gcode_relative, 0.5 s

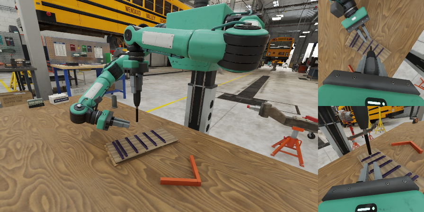R 513 -83 850, -71 64 -28, 67 74 0, 16. L 478 -50 1016, 0 0 -100, -99 -15 0, 30. Base. Camera 887 406 1155, -74 -59 -33, -64 77 4

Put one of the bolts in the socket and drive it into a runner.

T1 G91 G1 X-6.6 Y28.3 Z-41.0 A-16.8 B-18.3 C2.4 S8.6
T2 G91 G1 X-41.9 Y87.5 Z-38.0 A0.1 B-0.1 C-17.3 S19.8
